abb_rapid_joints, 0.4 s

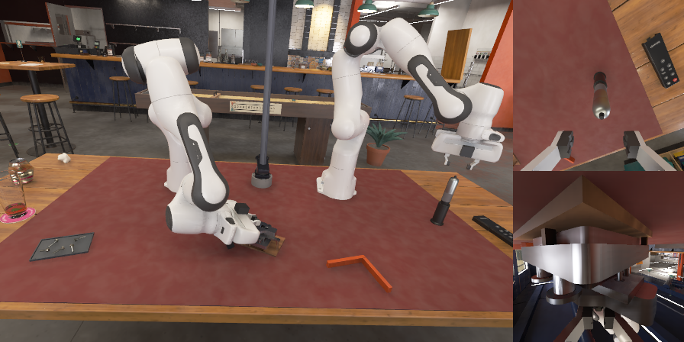R joints -4 35 23 129 70 66 22, 430 -47 83, -41 87 -27, -91 -42 1, 11. L joints -52 -18 -6 150 -3 48 94, 273 708 257, -1 0 -100, 50 87 0, 55. Camera 1167 -93 597, -91 5 -41, 3 100 6
T_ROB_R: MoveAbsJ [-4.1,34.9,22.9,129.4,70.3,66.2,22.3], vmax, fine, tool0;
T_ROB_R: g_MoveTo 10.7;
T_ROB_L: MoveAbsJ [-52.2,-18.2,-6.3,150.2,-3.0,47.9,93.9], vmax, fine, tool0;
T_ROB_L: g_MoveTo 54.7;

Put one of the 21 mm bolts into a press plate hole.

T_ROB_R: MoveAbsJ [-4.0,35.4,22.8,129.1,70.2,66.1,22.3], vmax, fine, tool0;
T_ROB_R: g_MoveTo 6.7;
